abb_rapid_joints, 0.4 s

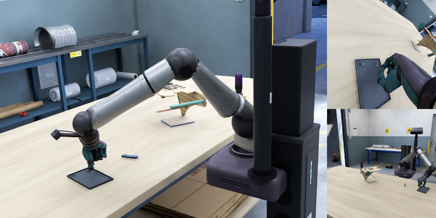R joints -66 47 -23 74 -21 69 108, 483 361 23, -1 0 -100, 64 -77 0, 0, tips 18 40 106, 19 52 108, 6 45 62, -10 43 56, -22 42 51. Torso joints 498. Base. Camera -556 1250 622, 60 -75 -28, -79 -60 -6
MoveAbsJ [-66.0,46.8,-22.8,74.2,-21.4,69.2,108.2], vmax, fine, tool0;
g_MoveTo 0.0;
Set_thumb [17.9,40.1,106.2];
Set_index [19.4,51.9,108.0];
Set_middle [6.4,45.2,62.5];
Set_ring [-10.4,42.8,55.8];
Set_little [-21.9,41.9,51.1];
Set_torso [498.1];
Set_base [0.0,0.0,0.0];

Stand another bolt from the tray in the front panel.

MoveAbsJ [-65.6,45.5,-23.0,74.6,-21.8,69.9,106.8], vmax, fine, tool0;
Set_thumb [19.9,55.5,95.8];
Set_index [22.3,36.4,96.3];
Set_middle [6.4,44.5,63.1];
Set_ring [-10.5,42.5,56.0];
Set_little [-21.3,41.3,51.3];
Set_base [-0.2,-0.2,0.0];
